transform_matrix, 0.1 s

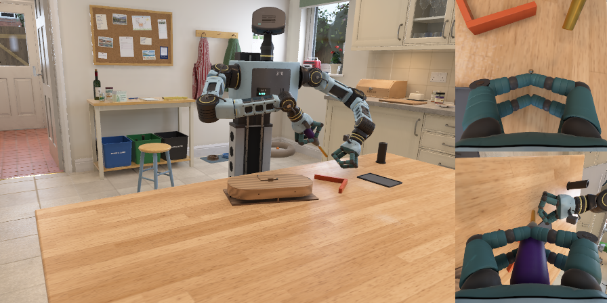R 385 81 918, -8 67 -74, 5 74 67, 0, tips 19 -7 105, 19 6 103, -19 13 107, -19 -13 108. L 386 226 785, 11 -58 -80, -95 -31 9, 0, tips 19 4 108, 19 -4 108, -19 -6 109, -19 6 109. Base. Camera 1640 -727 1228, -92 31 -25, 32 95 2
right matrix: -0.996 0.045 -0.083 0.385 -0.022 0.744 0.668 0.081 0.092 0.666 -0.740 0.918; gripper: 0.000; thumb: 0.019 -0.007 0.105; index: 0.019 0.006 0.103; middle: -0.019 0.013 0.107; ring: -0.019 -0.013 0.108
left matrix: 0.305 -0.946 0.113 0.386 -0.750 -0.312 -0.584 0.226 0.587 0.094 -0.804 0.785; gripper: 0.000; thumb: 0.019 0.004 0.108; index: 0.019 -0.004 0.108; middle: -0.019 -0.006 0.109; ring: -0.019 0.006 0.109
base: 0.000 0.000 0.000

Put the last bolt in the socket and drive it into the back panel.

right matrix: -0.996 0.046 -0.083 0.385 -0.021 0.744 0.667 0.082 0.092 0.666 -0.740 0.917; thumb: 0.019 -0.002 0.101; index: 0.019 -0.001 0.097; middle: -0.019 -0.002 0.095; ring: -0.019 0.003 0.095
left matrix: 0.194 -0.974 0.117 0.370 -0.718 -0.222 -0.660 0.210 0.669 0.044 -0.742 0.785; thumb: 0.019 0.002 0.107; index: 0.019 -0.002 0.106; middle: -0.019 -0.003 0.106; ring: -0.019 0.003 0.106
